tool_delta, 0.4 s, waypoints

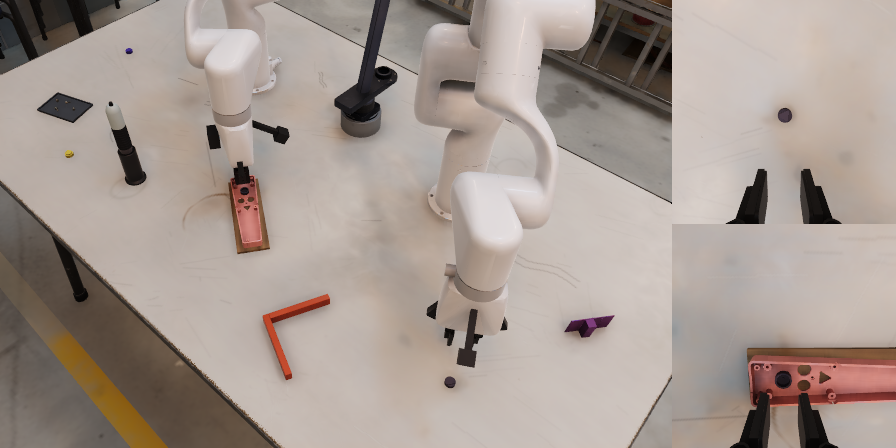R -197 921 948, 0 100 0, 20 0 -98, 24. L 217 893 532, 0 100 0, -98 0 21, 28. Camera 1001, 1 76 65, 100 -1 0

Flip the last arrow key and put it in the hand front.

L537502576500501448500
